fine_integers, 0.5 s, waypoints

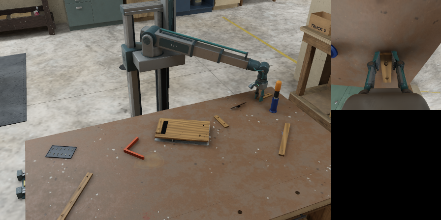R 564 595 16, 0 1 -100, -98 -21 0, 28. Base. Camera 2113 -634 1209, -78 27 -56, 34 94 -2
56441,59503,1612,-24381,19707,81,2846,0,0,0

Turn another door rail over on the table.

56429,59530,1602,-24403,19740,-37,4455,0,-1,0
